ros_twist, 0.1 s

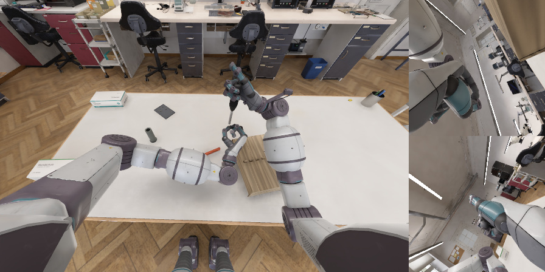R 530 -60 461, -57 77 28, 82 54 17, 0, tips 86 116 98, 31 48 93, 7 38 76. L 579 -115 230, 91 38 15, -32 90 -28, 0, tips 24 -50 133, 28 -65 135, 9 -56 79. Base. Camera 123 1 763, 59 1 -81, 2 -100 0

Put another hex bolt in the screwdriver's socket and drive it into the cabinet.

right_twist: {linear: {x: 0.000, y: 0.000, z: 0.000}, angular: {x: 0.00, y: 0.00, z: 0.00}}
right_gripper: {position: 0.000}
right_thumb: {thumb_x: 0.000, thumb_y: 0.000, thumb_z: 0.000}
right_index: {index_x: 0.000, index_y: 0.000, index_z: 0.000}
right_middle: {middle_x: 0.000, middle_y: 0.000, middle_z: 0.000}
left_twist: {linear: {x: 0.004, y: -0.001, z: 0.003}, angular: {x: 0.00, y: 0.00, z: 0.00}}
left_gripper: {position: 0.000}
left_thumb: {thumb_x: 0.000, thumb_y: 0.000, thumb_z: 0.000}
left_index: {index_x: 0.000, index_y: 0.000, index_z: 0.000}
left_middle: {middle_x: 0.000, middle_y: 0.000, middle_z: 0.000}
cmd_vel: {linear: {x: 0.000, y: 0.000}, angular: {z: 0.00}}
